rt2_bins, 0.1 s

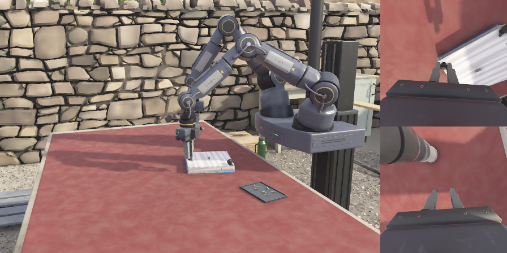R 429 -330 110, 0 0 -100, -86 51 0, 32. L 562 36 75, -2 0 -100, -75 -66 1, 16. Base. Camera 956 1373 531, -28 -93 -24, -96 29 -2

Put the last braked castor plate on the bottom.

0 128 128 128 128 128 128 180 128 128 123 128 128 128 255 128 128 128
